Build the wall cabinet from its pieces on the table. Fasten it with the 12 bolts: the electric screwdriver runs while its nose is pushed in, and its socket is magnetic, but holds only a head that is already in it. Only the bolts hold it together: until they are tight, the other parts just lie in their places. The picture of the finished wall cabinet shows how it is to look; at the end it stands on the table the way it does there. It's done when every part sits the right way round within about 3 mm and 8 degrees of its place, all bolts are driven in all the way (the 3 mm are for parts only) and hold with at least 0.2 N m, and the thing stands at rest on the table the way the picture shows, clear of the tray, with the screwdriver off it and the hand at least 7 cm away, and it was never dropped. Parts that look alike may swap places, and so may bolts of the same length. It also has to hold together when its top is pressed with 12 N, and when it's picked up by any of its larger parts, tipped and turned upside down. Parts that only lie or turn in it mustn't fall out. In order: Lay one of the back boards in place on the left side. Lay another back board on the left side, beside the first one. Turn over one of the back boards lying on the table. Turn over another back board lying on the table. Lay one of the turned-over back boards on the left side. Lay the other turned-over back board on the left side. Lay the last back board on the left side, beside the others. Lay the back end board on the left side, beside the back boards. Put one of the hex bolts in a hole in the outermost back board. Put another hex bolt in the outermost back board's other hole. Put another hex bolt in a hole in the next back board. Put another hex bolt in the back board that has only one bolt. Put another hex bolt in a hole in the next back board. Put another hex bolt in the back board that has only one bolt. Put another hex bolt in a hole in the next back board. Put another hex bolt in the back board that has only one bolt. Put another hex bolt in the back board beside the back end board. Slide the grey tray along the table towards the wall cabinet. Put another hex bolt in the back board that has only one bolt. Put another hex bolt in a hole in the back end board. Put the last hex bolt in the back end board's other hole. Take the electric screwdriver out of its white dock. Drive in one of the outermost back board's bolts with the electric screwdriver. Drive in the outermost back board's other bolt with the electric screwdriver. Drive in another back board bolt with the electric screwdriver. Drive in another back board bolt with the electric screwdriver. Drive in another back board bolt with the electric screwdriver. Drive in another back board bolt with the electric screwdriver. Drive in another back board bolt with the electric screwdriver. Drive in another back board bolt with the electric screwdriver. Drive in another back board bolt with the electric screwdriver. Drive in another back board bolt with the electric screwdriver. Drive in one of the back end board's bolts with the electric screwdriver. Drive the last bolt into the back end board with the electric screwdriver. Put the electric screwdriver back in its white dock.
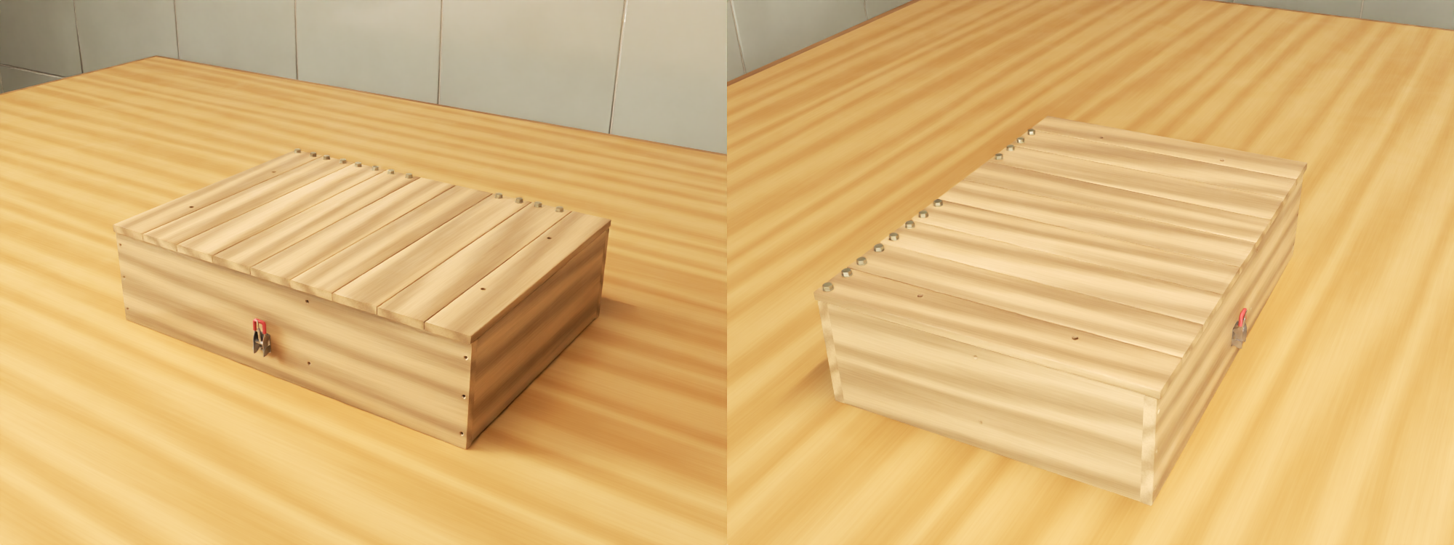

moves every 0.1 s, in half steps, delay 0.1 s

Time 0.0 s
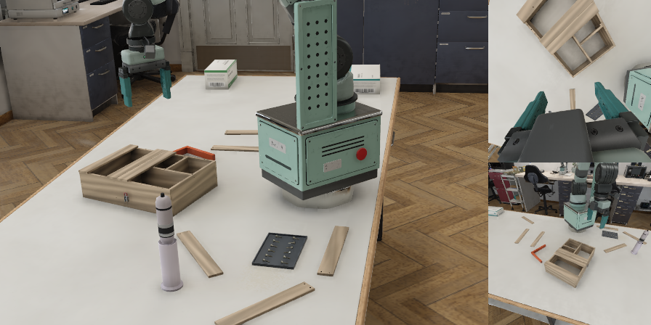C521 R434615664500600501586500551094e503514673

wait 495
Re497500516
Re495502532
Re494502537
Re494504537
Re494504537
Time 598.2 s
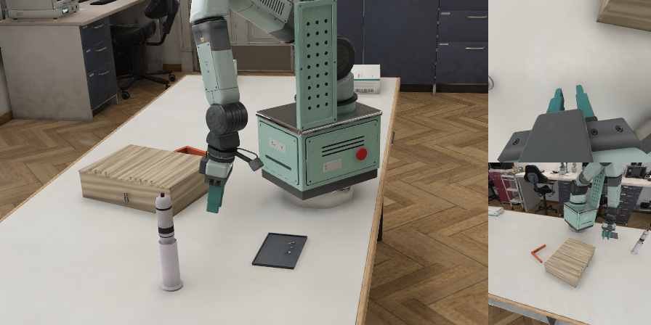C521 R472672624481598503518500598026e481538650

R575512454501436492500
R573516453501436492500
R575518452504432490500e521514445
R577516452506430491500
R579512452505430493500e544508432
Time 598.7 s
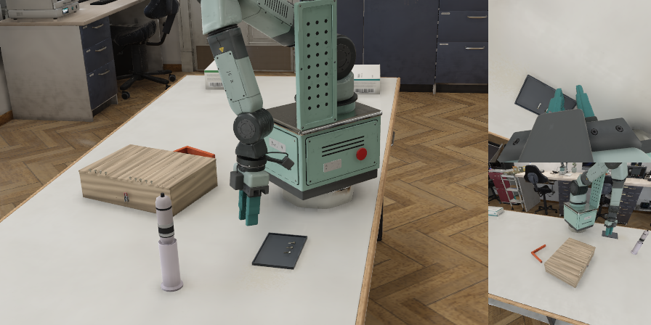C521 R495676610491599495452500588026e484541639

R583512453505430493500
R583512453507432493500e529520446
R578514456507438495500e511530459
R567514464507448497500e495538471
R549514474505462497500e489536480
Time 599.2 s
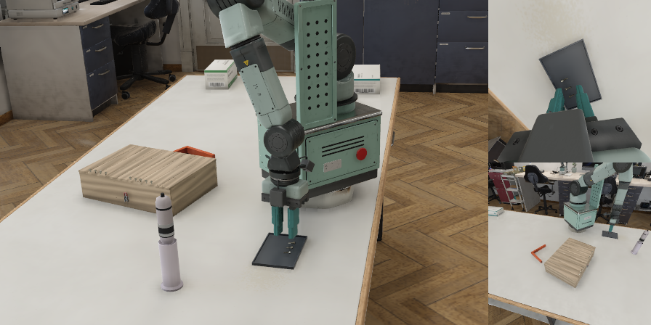C521 R515680598498600498411499545026e492546624

R533512485502474498500e488530488
R515508492500488500500
R504508499e486518502
R500504500
hold
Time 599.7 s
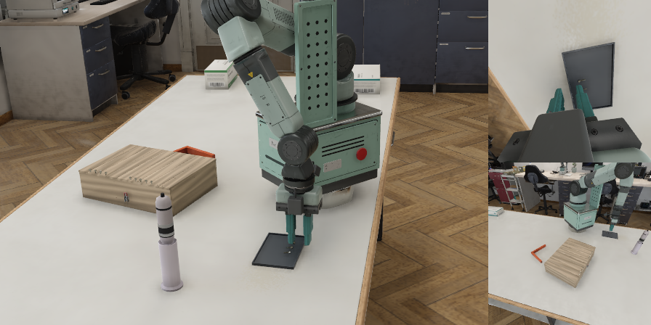C521 R521682595499600500405499530026e490553621

R500500500
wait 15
R500502500500500500482
R500504500
R500508500
R500510500500498500500
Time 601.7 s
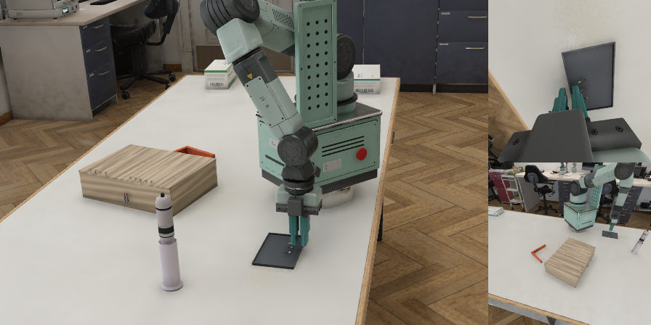C521 R521683595499600499405500530007e489554621

R500512500
R500512502
R500512502
R500512500
R500510500
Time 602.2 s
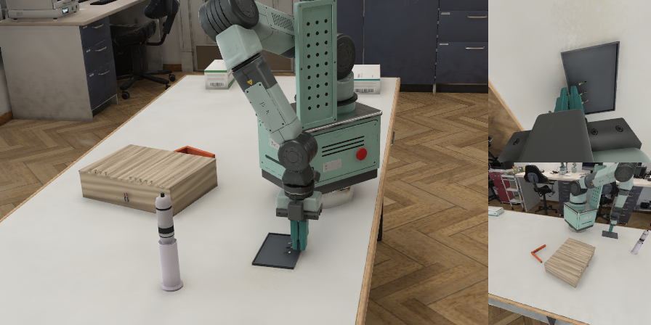C521 R521686595500600500404500530006e489557620

R500508500
R500506500
R500506500
R500506500
R500506500
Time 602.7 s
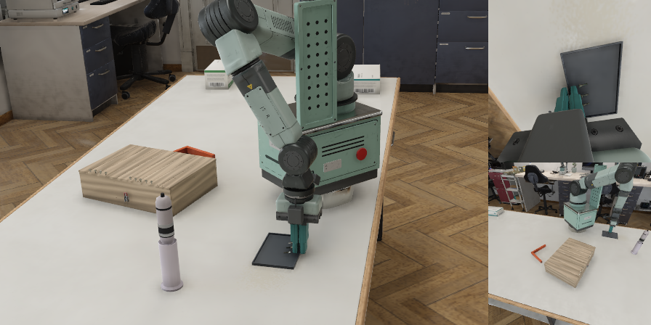C521 R521688595500600499404500530006e488559619

R500506500
R500506500
R500500500
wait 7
R500500500500500500494
hold
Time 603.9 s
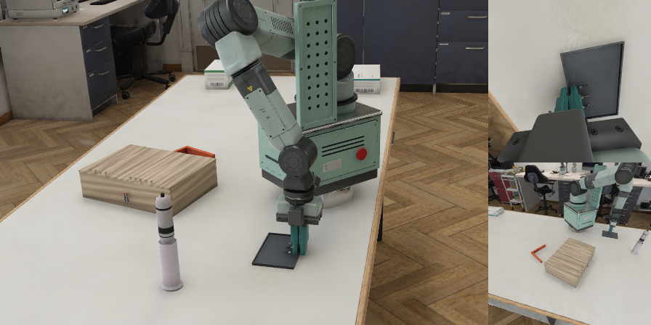C521 R521689595500600499404500530006e488560618

hold
hold
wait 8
R496500501
R493500503
R487500504
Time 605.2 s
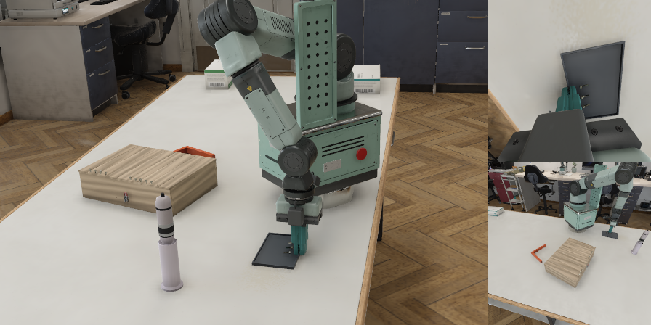C521 R521689595500600499405500530003e488560619

R481500507
R476500510
R472500512
R465498513
R464498510
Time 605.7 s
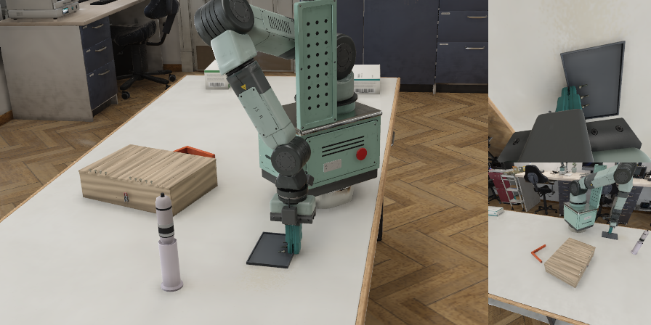C521 R518689597501600499404501529003e486559621

R464500508
R466500509
R464500510
R464500512
R465502513
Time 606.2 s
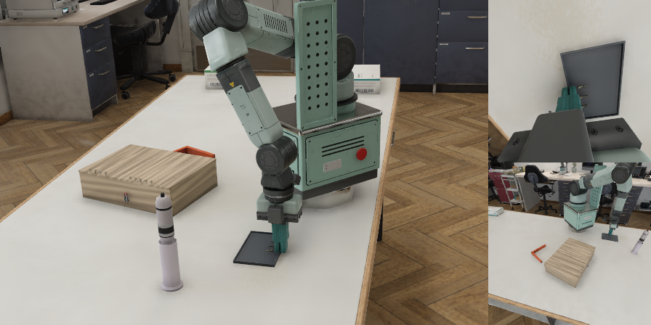C521 R511689599501600499404501529003e483558625

R464502512
R464502512
R462502512
R460502512
R460502512
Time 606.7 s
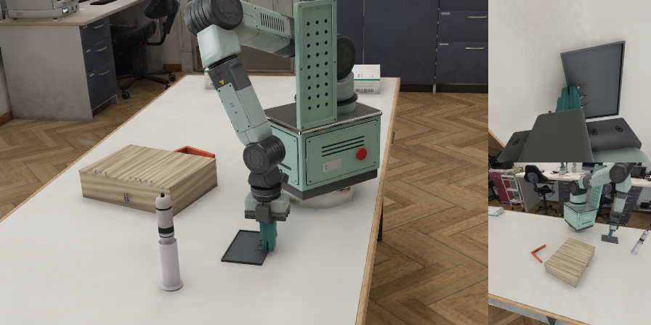C521 R503689601500600499404501529003e480557629

R466500511
R466500511
R468500509
R468500509
R468500509
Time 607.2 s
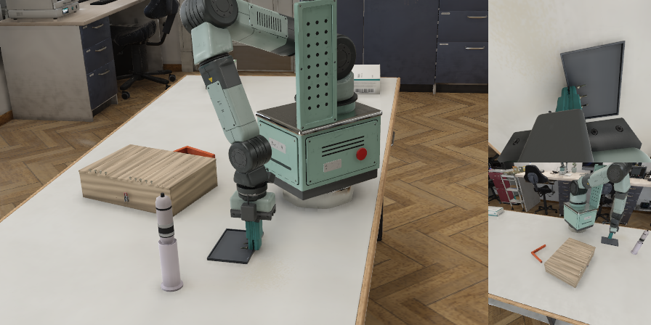C521 R495689604500600499404500529003e477556633

R468500509
R468500511
R464500512
R462500512
R464500510
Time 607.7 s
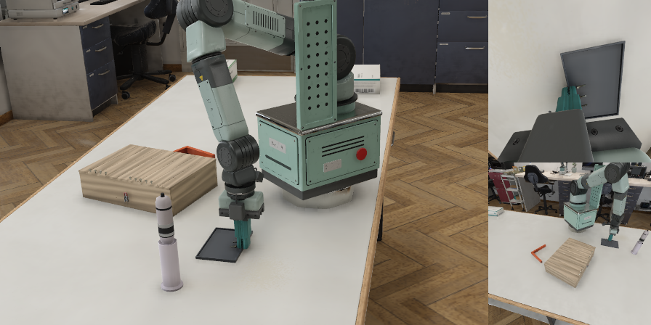C521 R489689606500600499404501529003e475556637

R466500511
R470500509
R474500508
R481500507
R483502507
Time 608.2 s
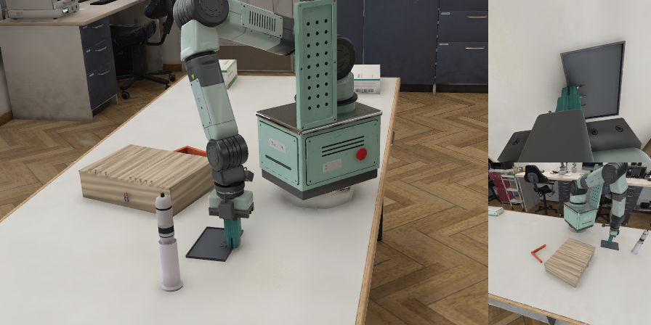C521 R483689608501600499404501529003e472557642

R485502504
hold
hold
R491502503
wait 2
R493502503502500502514
R493502503502500502505
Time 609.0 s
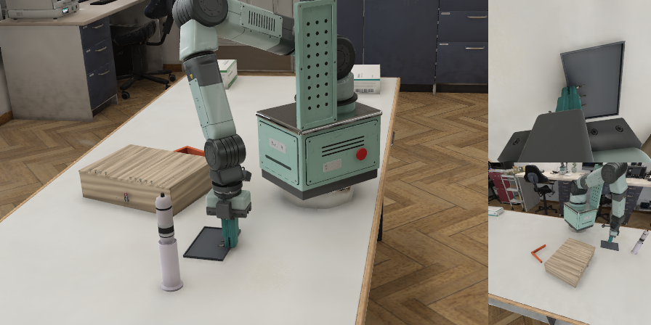C521 R482689608500600499404501529003e472557642

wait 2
R496502499
R496500499
R498496500
R496486497
R496476497
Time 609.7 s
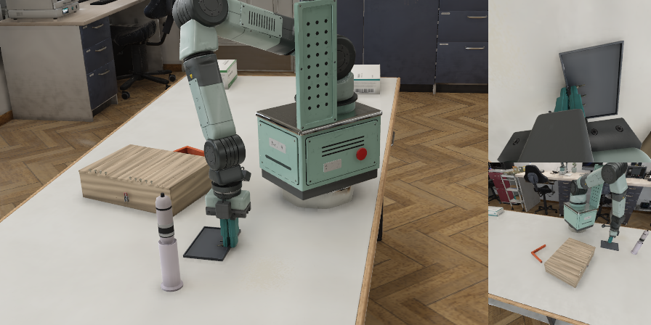C521 R482689608500600500404500529007e472556642

R496470499
R500470500
R502474500
R502480500
R502490500
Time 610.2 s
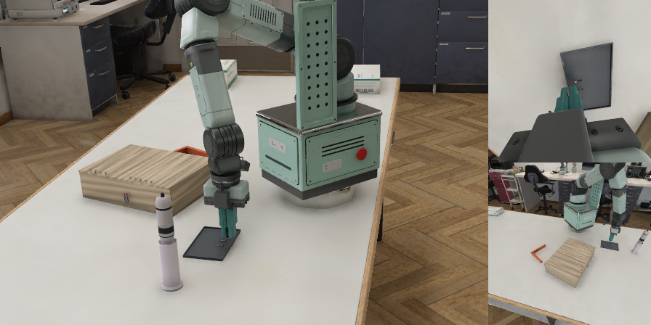C521 R481682608499600500404499529006e474551646

R500496500
hold
hold
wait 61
Re485512518
Re472524536
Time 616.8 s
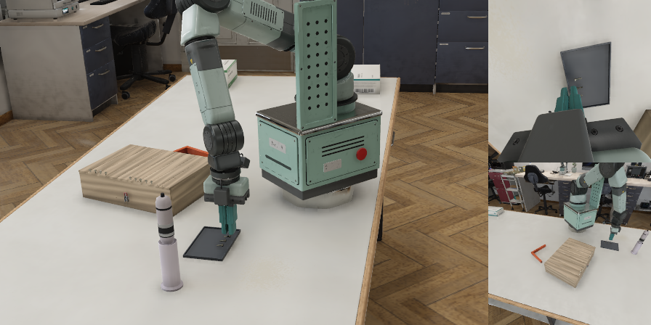C521 R481680608499600500404499529006e474550646

Re467530543
R500500500500500500522e469534543
R498500500502496498500
R498498502507490497500
R495496503514480498500
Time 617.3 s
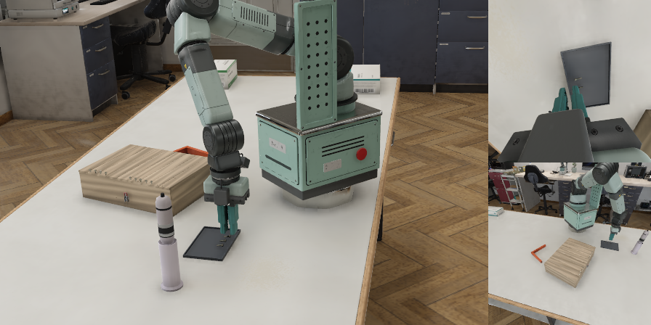C521 R481680608500600500404500529012e467557655

R495496505521470497500
R493494507529458497500e500520474
R493494507535448498500
R493492507538444502500
R491492507539444507500
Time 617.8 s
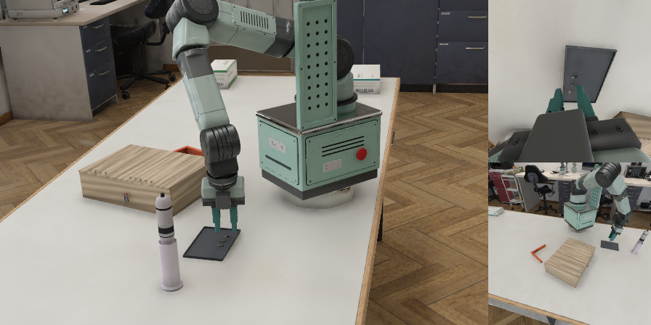C521 R479679610498598522400499497028e467561650

R491492505537446510500
R493492505536446514500
R493492505534448518500
R495492503533444522500e542514430
R495494503531444523500
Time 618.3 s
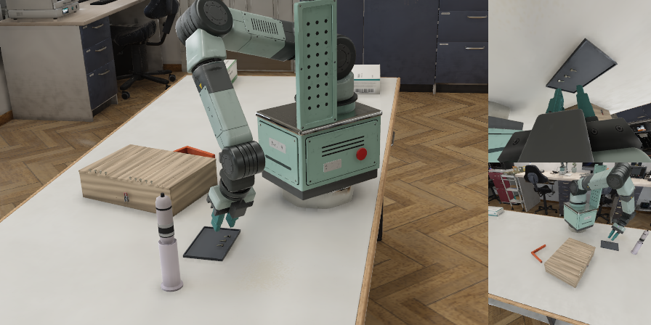C521 R477677611472584546414499449028e475563631

R495494503526448527500
R495494503524448528500e542522444
R497494504521446530500e521542461
R499502504517452529500e500562476
R500510502512462524500e490570486
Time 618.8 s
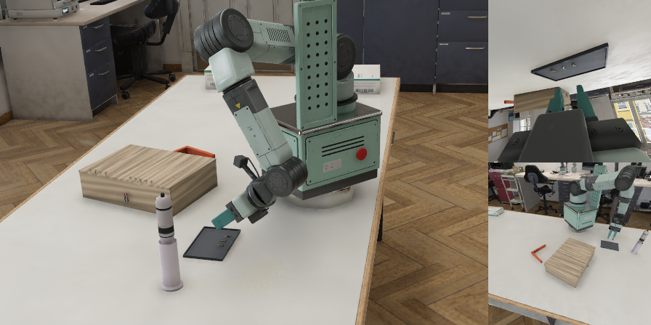C521 R476675612431561539451500413028e485570616

R502518502509472518500e491566490
R502522502504484511500e495552493
R502520502501492506500
R502516500
R502510500
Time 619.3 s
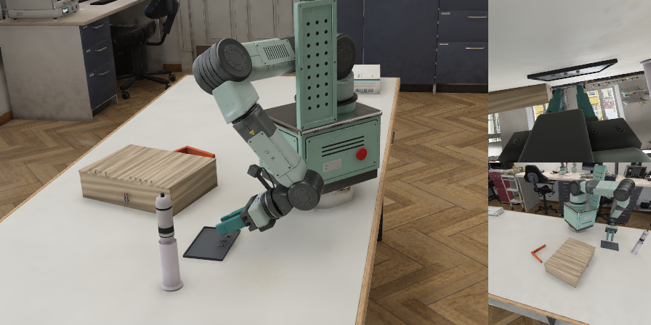C521 R476679612416547526471500404028e484584614

hold
hold
hold
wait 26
R500500500500500500485
R500504500
